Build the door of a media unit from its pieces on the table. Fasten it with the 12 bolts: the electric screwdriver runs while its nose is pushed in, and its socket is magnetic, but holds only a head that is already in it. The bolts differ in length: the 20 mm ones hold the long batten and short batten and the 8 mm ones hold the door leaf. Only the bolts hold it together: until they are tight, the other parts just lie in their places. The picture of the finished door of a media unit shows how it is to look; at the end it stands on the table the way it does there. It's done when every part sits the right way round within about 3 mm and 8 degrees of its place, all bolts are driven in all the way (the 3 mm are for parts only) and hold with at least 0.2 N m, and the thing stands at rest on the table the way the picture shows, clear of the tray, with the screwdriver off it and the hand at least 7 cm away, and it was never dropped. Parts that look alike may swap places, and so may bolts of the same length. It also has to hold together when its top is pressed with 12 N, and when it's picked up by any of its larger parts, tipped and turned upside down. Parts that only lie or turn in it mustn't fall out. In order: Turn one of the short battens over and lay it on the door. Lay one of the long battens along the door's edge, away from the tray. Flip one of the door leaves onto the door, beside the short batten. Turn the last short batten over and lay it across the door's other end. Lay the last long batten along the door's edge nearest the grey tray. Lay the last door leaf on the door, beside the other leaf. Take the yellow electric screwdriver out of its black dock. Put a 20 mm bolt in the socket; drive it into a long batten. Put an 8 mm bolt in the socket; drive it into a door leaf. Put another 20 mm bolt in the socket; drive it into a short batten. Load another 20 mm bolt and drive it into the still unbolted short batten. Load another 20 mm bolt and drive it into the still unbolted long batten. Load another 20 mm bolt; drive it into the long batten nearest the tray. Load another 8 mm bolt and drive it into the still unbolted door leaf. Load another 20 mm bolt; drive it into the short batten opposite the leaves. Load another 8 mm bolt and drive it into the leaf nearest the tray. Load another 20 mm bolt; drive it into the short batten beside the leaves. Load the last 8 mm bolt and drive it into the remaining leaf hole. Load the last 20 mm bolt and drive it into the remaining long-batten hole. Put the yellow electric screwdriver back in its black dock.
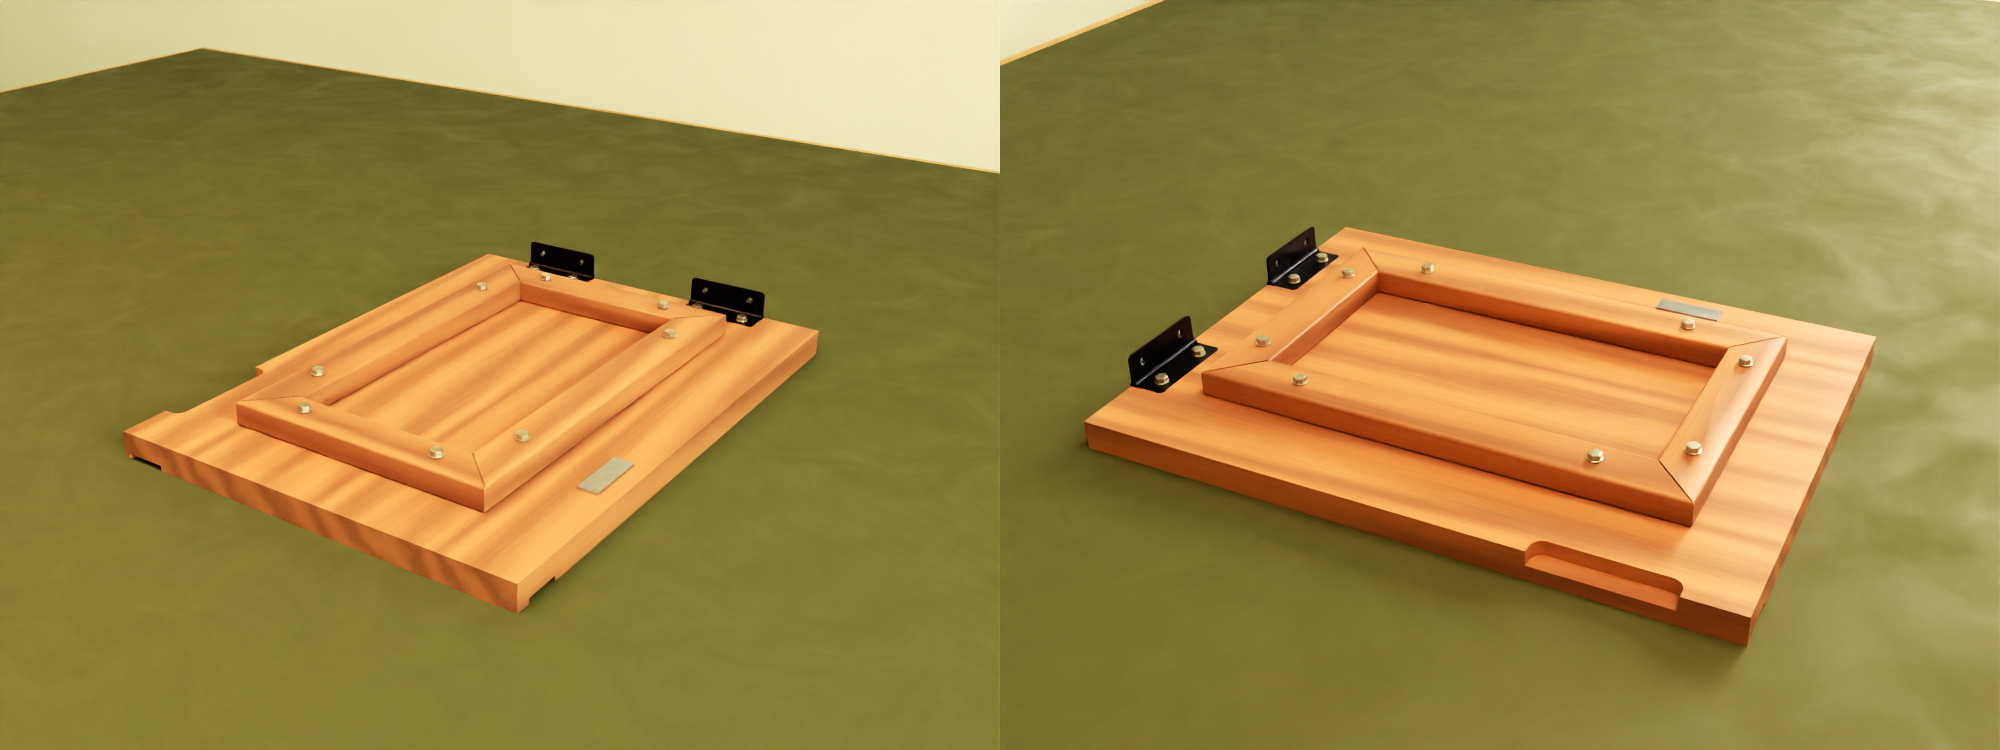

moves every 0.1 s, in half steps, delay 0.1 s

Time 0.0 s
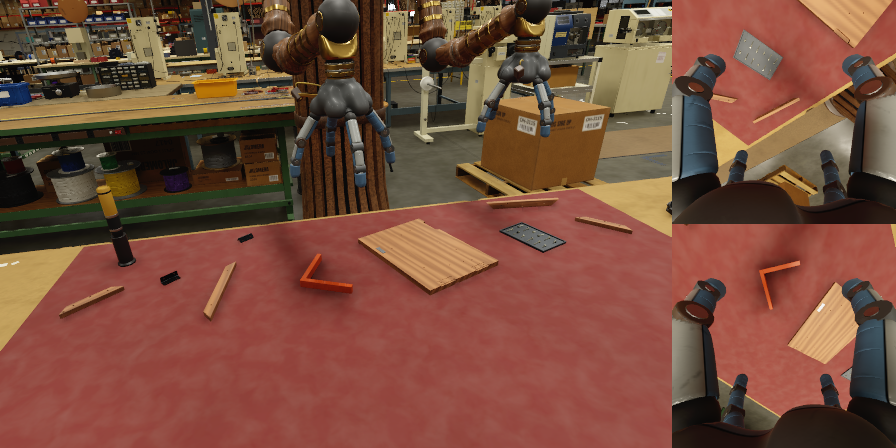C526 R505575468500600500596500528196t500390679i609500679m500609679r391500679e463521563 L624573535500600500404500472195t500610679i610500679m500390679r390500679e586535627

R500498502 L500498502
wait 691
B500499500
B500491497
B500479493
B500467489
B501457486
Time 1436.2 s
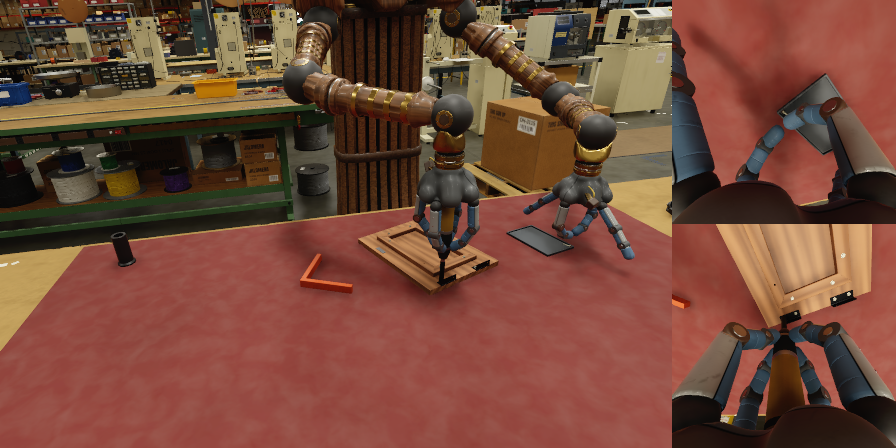C526 R559619455501600499581499441024t500479677i524500678m502522677r481503678e481537525 L655642494500600501410500456006t500513663i646500658m500487662r354500657e682570594

Rt498526483 L500526502500502500500
Rt498526483 L496524500
Rt498526483r533495477 L496518500498502500500
Rt498526483 L498512502
Rt498526483 L500506502
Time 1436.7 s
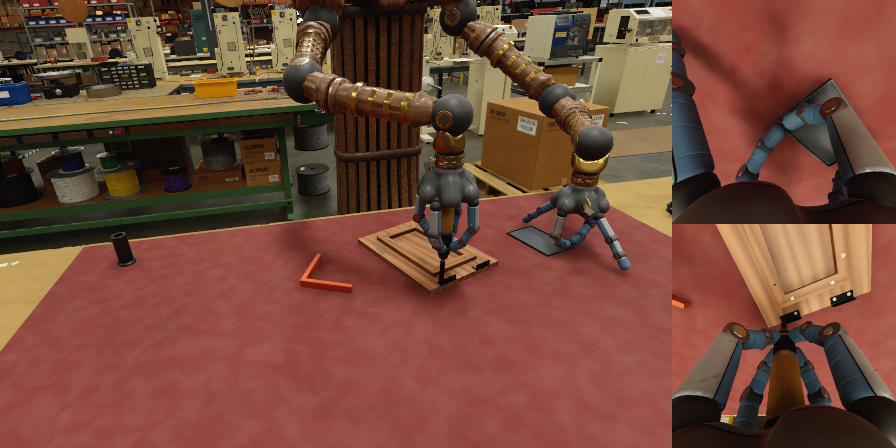C526 R559619455501600499581499441024t500479677i524500678m502522677r481502678e481537525 L655649494500600500410500457006t500512663i646500658m500487662r354500657e680572595

Rt498526483
Rt498526483m495464475
Rt498526483i466503478 Lm500500501
Rt498526483r533494477 Lt500501501
Rt498526483 Lm499500501
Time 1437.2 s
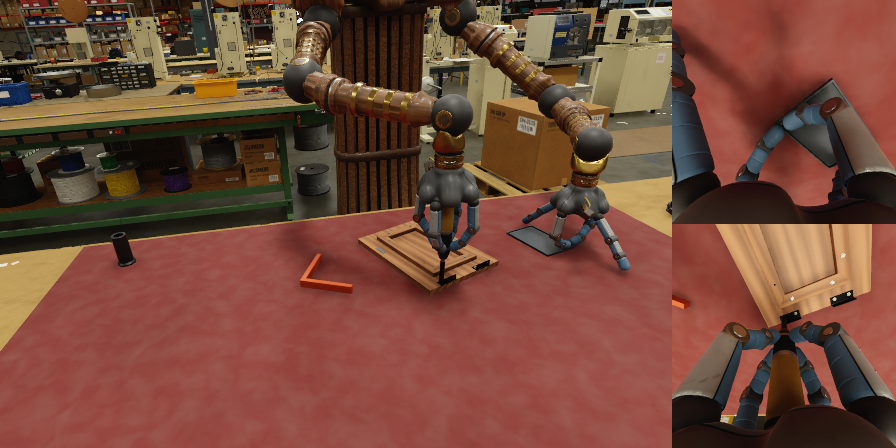C526 R559619455501600499581499441024t500479677i524500678m502522677r480502678e481537525 L655649494500600500410500457005t500512662i646500658m500487662r354500657e680572595

Rt498526483
Rt498526483 Lt500499501m500502501
Rt498526483 Lt500496501m500504501
Rt498526483 Lt500495500m500504500
Rt498526483 L494504503t500495500m500505500
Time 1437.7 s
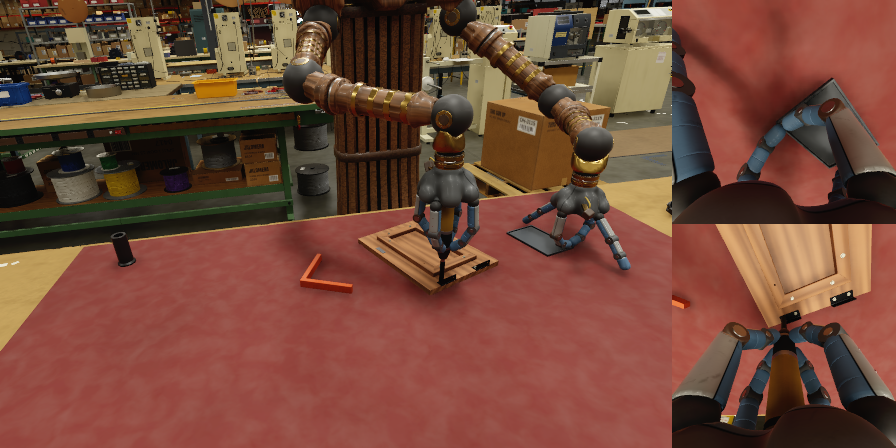C526 R559619455501600499581499441024t500479677i523500677m501522677r480502678e481537525 L655649494500600500410500457000t500509663i646500658m500490663r354500657e680572595

Rt498526483 L490504503t500499499i499500501m500502498r502500501
Rt498526483 L484506504t500499498i494500505m500504497r505500504
Rt498526483 L480506504i493500506r508500506
Rt498526483 L479504507i492500506m499502499
Rt498526483 L477504507i493500505r506500505
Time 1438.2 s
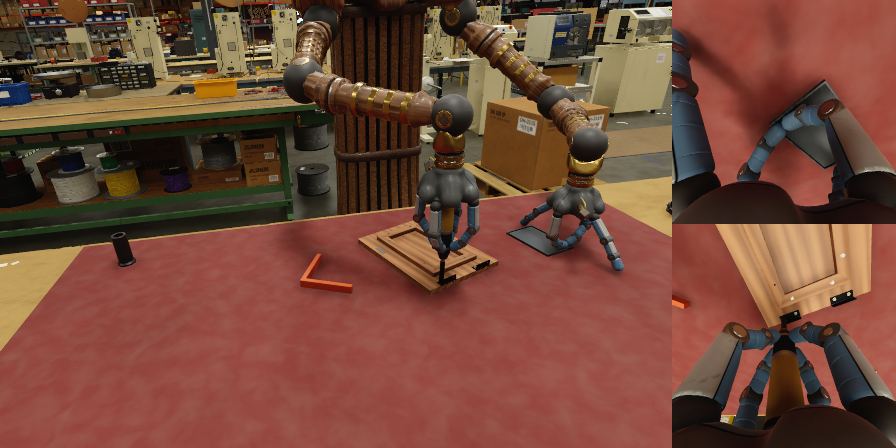C526 R559619455501600499581499441024t500479677i523500677m501522677r480502678e481537525 L652650494500600500410500457000t500510663i639500663m501490662r361500663e679574596

Rt498526482r533495477 L481502506i494500505r505500504
Rt498526483 L487500506i495500503r505500504e497496492
Rt498526483 Lm500502499r505500503
Rt498526483 Li498500501
Rt498526483 Li498500501r503500502
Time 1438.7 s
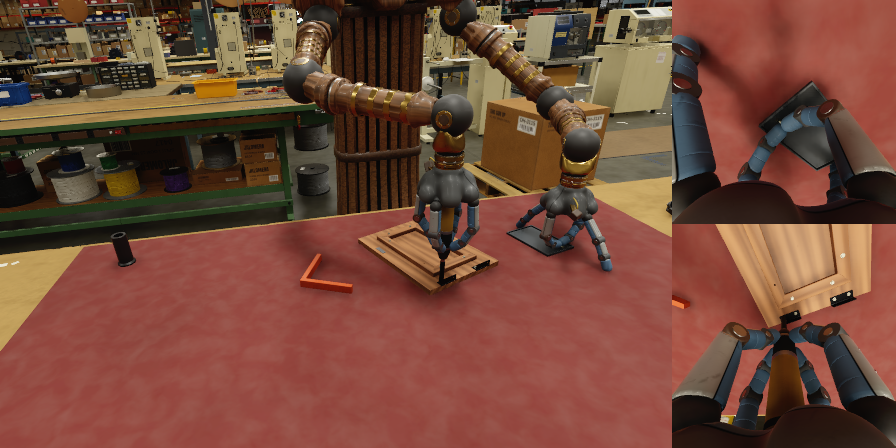C526 R559619455501600499581499441024t500479677i523500677m501522677r480502678e481537525 L649650495500600500409500458000t500508662i633500667m500492662r366500667e679574596

Rt498526483
Rt498526483
Rt498526483r534495477
Rt498526483
Rt498526483
Rt498526483 Li499500501r502500501
Rt498526483 Lt500501500i504500498m500499500r497500498
Rt498526483 Lt500504501i509500494m500496501r492500494
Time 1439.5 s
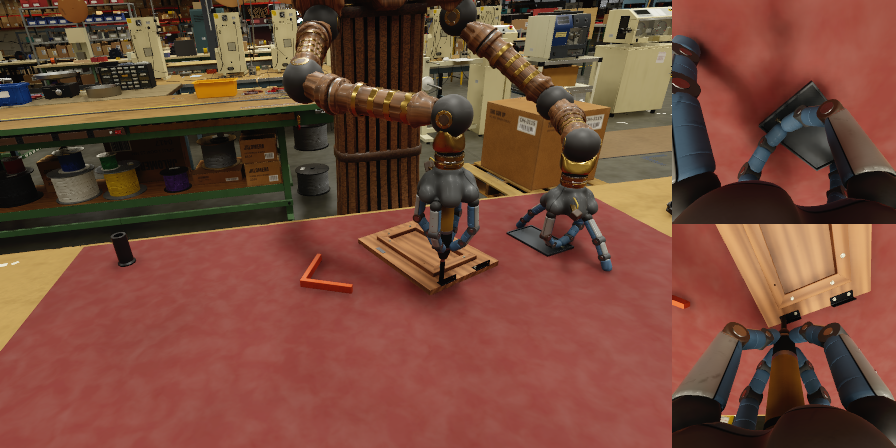C526 R559619455501600499581499441024t500479677i523500677m501522677r480502678e481537525 L649650495500600500409500457000t500509662i634500667m500492662r366500667e679574596

Rt498526483 Lt500505501i505500496m500495501r491500493
Rt498526482i466502477r533495477 Li509500493r491500492
Rt498526483 Lr494500495
Rt498526483 Lm500498501
Rt498526483
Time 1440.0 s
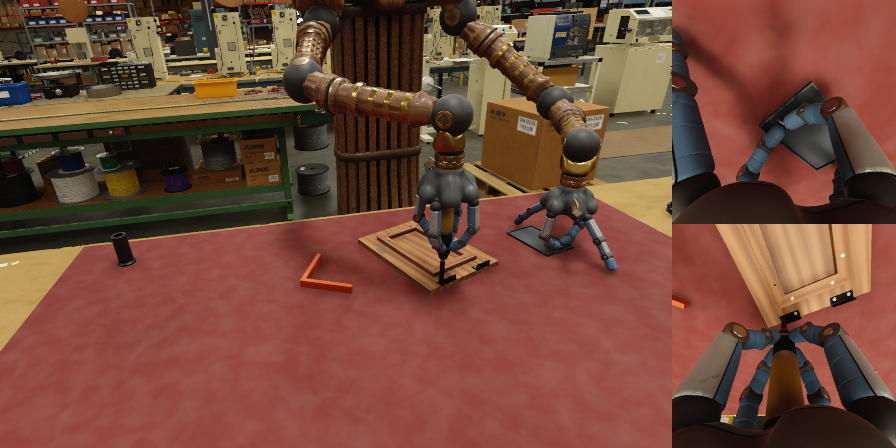C526 R559619455501600499581499441024t500479677i523500677m501522677r480502678e481537525 L649650495500600500410500457006t500513663i645500658m500488662r354500657e679574596

Rt498526483r534495477
Rt498526483 Lm500498501
Rt498526483
Rt498526483r533496477
Rt498526483
Rt498526483 L498498502
Rt498526483r534496477 L498494502
Rt498526483 L498486502
Rt498526483 L498474502
Rt498526483 L497466504m500501500
Rt498526483r533496477 L497462504
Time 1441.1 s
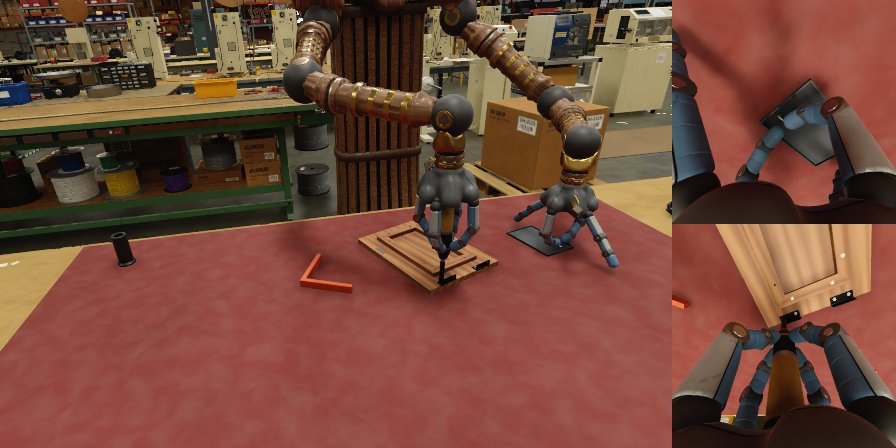C526 R559619455501600499581499441024t500479677i523500677m501522677r480502678e481537525 L649646495500600500410500457008t500514663i646500658m500486663r354500657e680573596

Rt498526483 L497468504
Rt498526483 L497476504
Rt498526483r534496477 L496486502e503488490
Rt498526483
Rt498526483
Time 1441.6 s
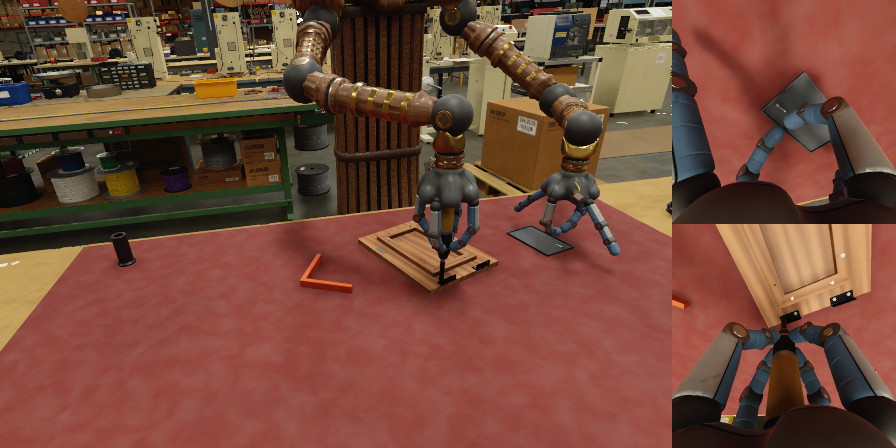C526 R559619455501600499581499441024t500479677i523500677m501522677r480502678e481537525 L648640496500600500410500457007t500514663i646500658m500487663r354500657e681571596

Rt498526483
Rt498526483
Rt498526483
Rt498526483
Rt498526483m496464474
Rt498526483
Rt498526483
Rt498526483r533496477
Rt498526483
Rt498526483r534496477
Rt498526483
Rt498526483
Rt498526483r533496477
Rt498526483
Rt498526483r534496477
Rt498526483
Rt498526483
Rt498526483
Rt498526483
Rt498526483
Rt498526483
Rt498526483
Rt498526483
Rt498526483
Rt498526483
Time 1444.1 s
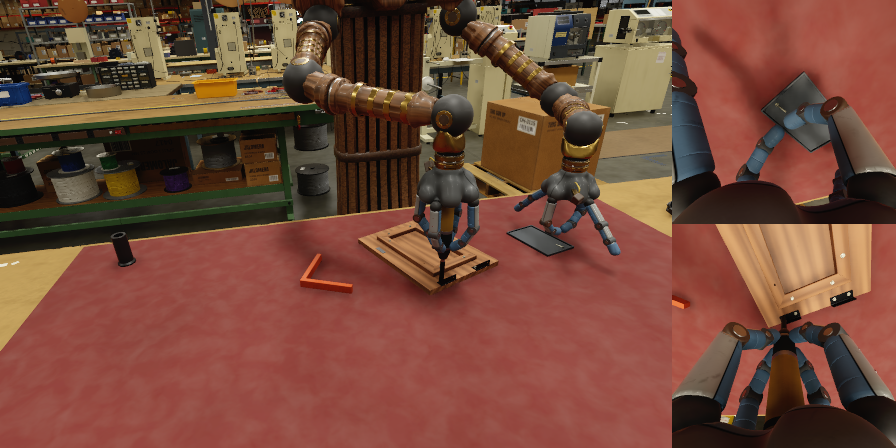C526 R559620455501600499581499441024t500479677i523500677m501522677r480502678e481537525 L648640496500600500410500457007t500514663i646500658m500487663r354500657e681571596

Rt498526483
Rt498526483
Rt498526483i466501477
Rt498526483
Rt498526483
Rt498526483
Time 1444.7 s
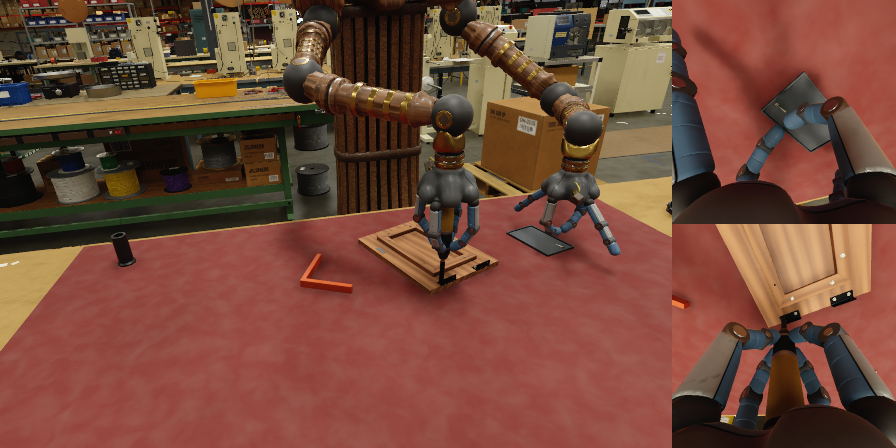C526 R559620455501600499581499441024t500479677i523500677m501522677r480502678e481537525 L648640496500600500410500457007t500514663i646500658m500487663r354500657e681571596

Rt498526483
Rt498526483
Rt498526483
Rt498526483
Rt498526483
Rt498526483
Rt498526483
Rt498526483
Rt498526483
Rt498526483
Rt498526483
Rt498526483
Rt498526483
Rt498526483
Rt498526483
Rt498526483
Rt498526483
Rt498526483
Rt498526483
Rt498526483
Rt498526483
Rt498526483
Rt498526483
Rt498526483
Rt498526483
Rt498526483
Rt498526483
Rt498526483
Rt498526483
Rt498526483i465501477
Rt498526483
Rt498526483
Rt498526483
Rt498526483
Rt498526483
Rt498526483
Rt498526483
Rt498526483r534497477
Rt498526483
Rt498526483
Rt498526483
Rt498526483
Rt498526483
Rt498526483 Lm500499500
Rt498526483 L500502500500506500500
Rt498526483 L500508500500516500500
Rt498526483 L500516498500530500500
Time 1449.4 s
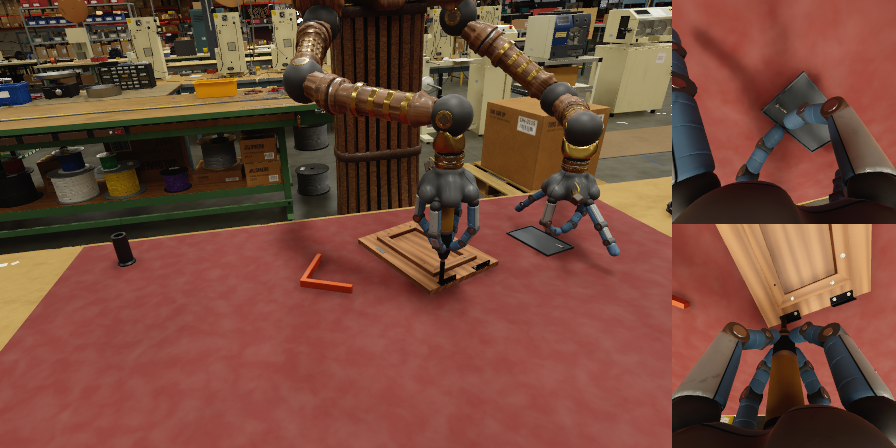C526 R559620455501600499581499441024t500479677i523500677m501522677r480502678e481537525 L648641496500600500407500463008t500514663i646500658m500486663r354500657e681571596

Rt498526483 L500526496500546500500
Rt498526483 L501530494500550498500e498488484
Rt498526483 L501528494500546498500
Rt498526483 L502522498500532500500
Rt498526483 L500516500500516500500
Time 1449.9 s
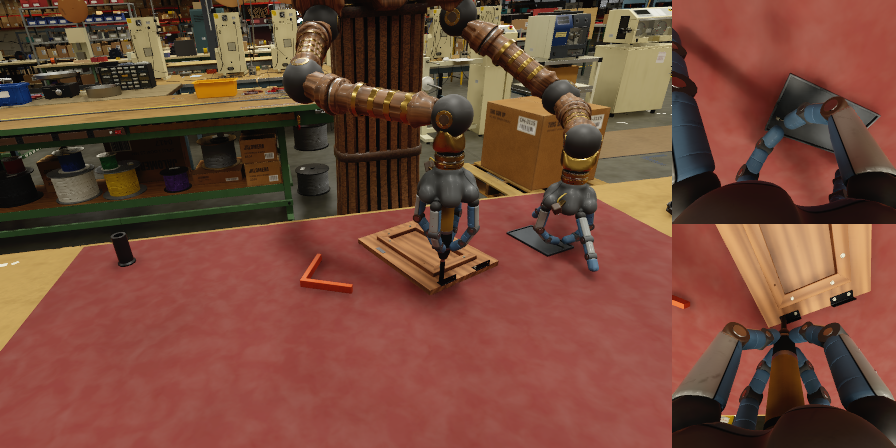C526 R559620455501600499581499441024t500479677i523500677m501522677r480502678e481537525 L649648495500600500400500500008t500514663i646500658m500486663r354500657e682569594

Rt498526483 L498510500
Rt498526483 L498506500
Rt498526483 L498502502498500500500
Rt498526483 L498502502t500501500
Rt498526483
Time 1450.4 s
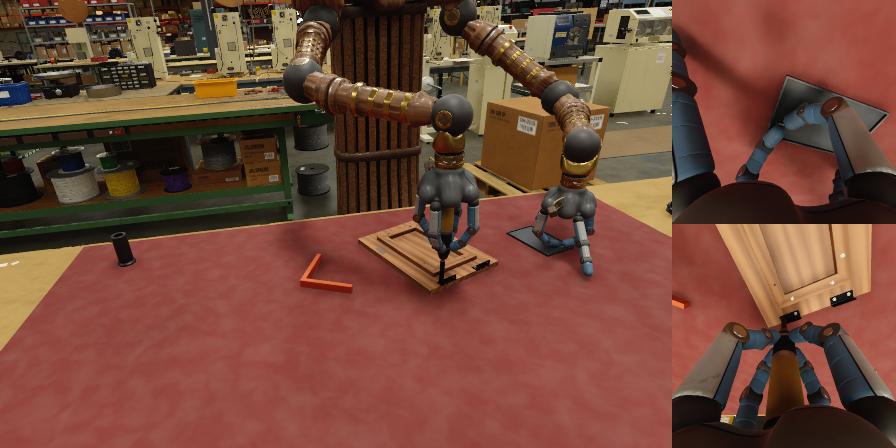C526 R559619455501600499581499441024t500479677i523500677m501522677r480502678e481537525 L649650495500600500400500504007t500513662i646500658m500486662r354500657e681570594

Rt498526483
Rt498526483 Lt500501501
Rt498526483
Rt498526483
Rt498526483 L498502500m500499501
Rt498526483 L498504500
Rt498526483 Lt500502502
Rt498526483 Lm501498502
Rt498526483
Rt498526483
Rt498526483
Rt498526483
Rt498526483 Lt500496501m501504501
Rt498526483
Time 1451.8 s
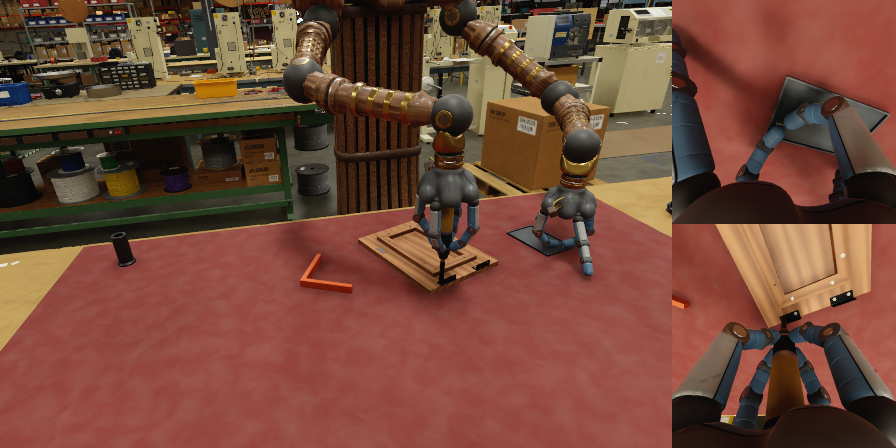C526 R559619455501600499581499441024t500479677i523500677m501522677r480502678e482537525 L649650494500600500400500504006t500513662i646500658m500487662r354500657e681570594

Rt498526483 Lt500496501m500504501
Rt499526483 Lt500496501m500504501
Rt499526483 Lt500499500m500501499r501500501
Rt499526483i465500477 Lt500498498i497500503m500504497r504500504
Rt499526483 Li494500505r507500506
